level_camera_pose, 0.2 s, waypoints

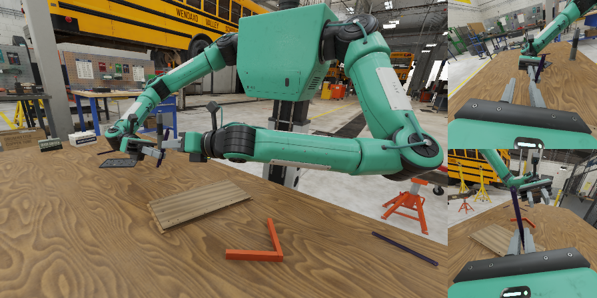R -196 238 601, 87 9 -49, -44 -33 -84, 8. L -138 180 528, -86 22 46, 51 37 78, 30. Base. Camera 1155, 1 33 94, 100 -4 0
R451559400587509451456467416008 L465545382414522546551537578030 B500500500

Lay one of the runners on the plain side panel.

R451554386585479452448464423008 L461546385414521546551537578030
